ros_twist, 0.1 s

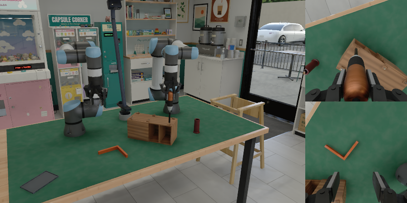R 430 -356 330, 0 0 -100, -76 -64 0, 55. L 541 63 329, 0 -1 -100, -30 -95 1, 33. Camera 1676 -737 758, -81 48 -32, 51 86 0

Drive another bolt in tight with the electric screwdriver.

right_twist: {linear: {x: 0.000, y: 0.000, z: 0.000}, angular: {x: 0.00, y: 0.00, z: 0.00}}
right_gripper: {position: 0.055}
left_twist: {linear: {x: -0.081, y: -0.071, z: 0.089}, angular: {x: 0.03, y: 0.02, z: -0.04}}
left_gripper: {position: 0.000}
